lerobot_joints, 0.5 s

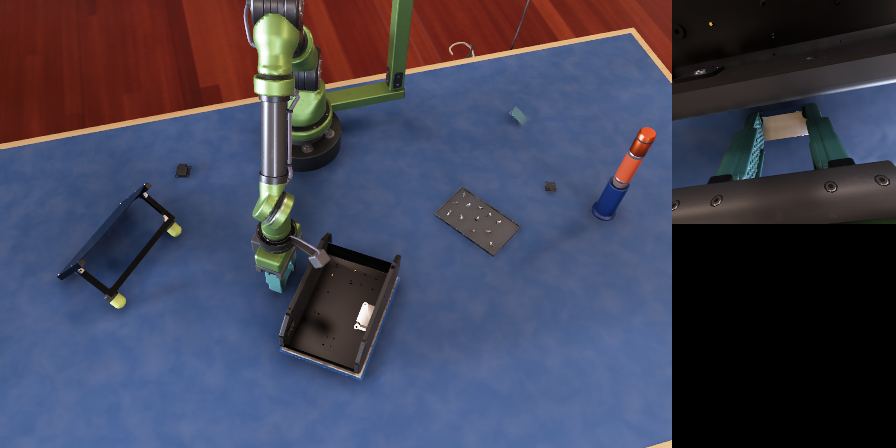R joints 19 26 -1 122 -9 37 97, 329 -115 16, 0 0 -100, 81 -59 0, 43. Camera 962 -178 1086, -55 15 -82, 26 97 0
{"j1.pos": 18.7, "j2.pos": 26.1, "j3.pos": -0.7, "j4.pos": 122.0, "j5.pos": -9.0, "j6.pos": 37.1, "j7.pos": 96.6, "grip.pos": 45}

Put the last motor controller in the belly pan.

{"j1.pos": 16.6, "j2.pos": 18.0, "j3.pos": -1.3, "j4.pos": 118.8, "j5.pos": -12.7, "j6.pos": 50.5, "j7.pos": 94.4, "grip.pos": 39}
